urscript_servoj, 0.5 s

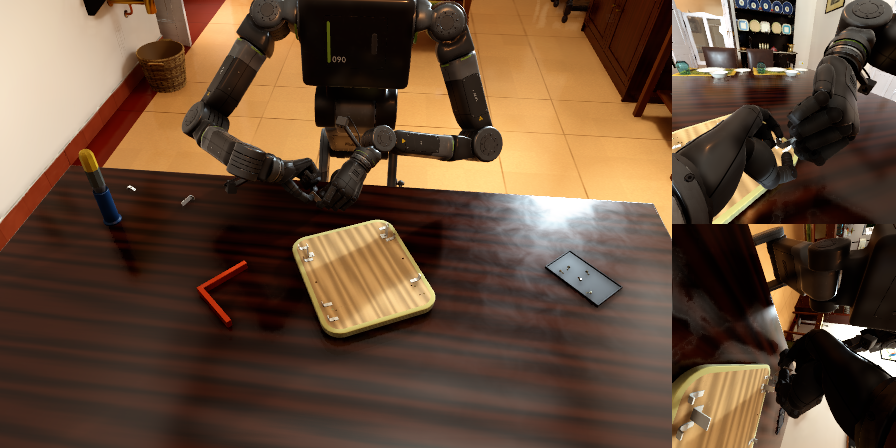R joints 43 31 -42 93 103 -99 -139, 384 -69 130, 15 69 -71, -99 13 -8, 0, tips 18 39 106, 19 51 108, 6 45 63, -10 43 56, -22 41 51. L joints 23 25 -61 121 -10 -53 90, 391 -67 118, 22 -68 -70, -96 -4 -27, 13, tips 18 -27 106, 17 -67 107, 7 -44 74, -10 -40 66, -21 -39 60. Torso joints 306. Base. Camera 1337 80 943, -73 -8 -68, -10 100 -1
servoj([0.7469, 0.5370, -0.7258, 1.6272, 1.7895, -1.7201, -2.4287]) # right
rq_move(255) # right
set_thumb([0.018, 0.039, 0.106]) # right
set_index([0.019, 0.051, 0.108]) # right
set_middle([0.006, 0.045, 0.063]) # right
set_ring([-0.010, 0.043, 0.056]) # right
set_little([-0.022, 0.041, 0.051]) # right
servoj([0.3940, 0.4362, -1.0633, 2.1137, -0.1712, -0.9168, 1.5659]) # left
rq_move(220) # left
set_thumb([0.018, -0.027, 0.106]) # left
set_index([0.017, -0.067, 0.107]) # left
set_middle([0.007, -0.044, 0.074]) # left
set_ring([-0.010, -0.040, 0.066]) # left
set_little([-0.021, -0.039, 0.060]) # left
set_torso([0.306])
set_base([0.000, 0.000, 0.0000])

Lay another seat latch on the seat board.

set_thumb([0.020, 0.052, 0.099]) # right
set_index([0.022, 0.038, 0.099]) # right
set_middle([0.006, 0.045, 0.062]) # right
set_little([-0.021, 0.041, 0.052]) # right
servoj([0.3954, 0.5033, -1.0410, 2.1809, -0.1284, -0.9262, 1.5635]) # left
set_ring([-0.010, -0.041, 0.065]) # left
set_base([0.000, 0.000, 0.0002])
